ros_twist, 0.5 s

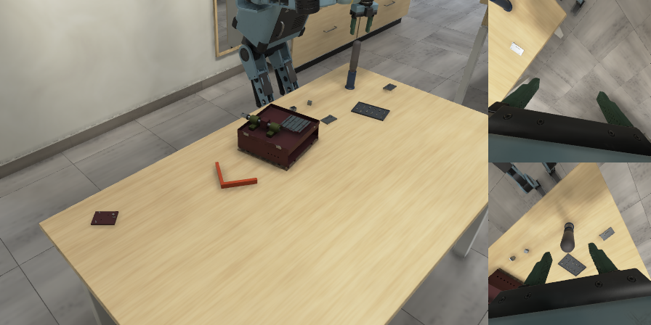R 466 3 1045, -2 0 -100, 40 92 -1, 70. L 450 388 1142, 0 0 -100, -50 87 0, 110. Base. Camera 1443 -1679 1768, -56 55 -62, 70 72 0

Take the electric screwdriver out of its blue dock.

right_twist: {linear: {x: 0.014, y: -0.021, z: -0.001}, angular: {x: -0.02, y: -0.03, z: -1.15}}
right_gripper: {position: 0.070}
left_twist: {linear: {x: 0.000, y: 0.000, z: 0.000}, angular: {x: 0.00, y: 0.00, z: 0.00}}
left_gripper: {position: 0.110}
cmd_vel: {linear: {x: 0.000, y: 0.000}, angular: {z: 0.000}}
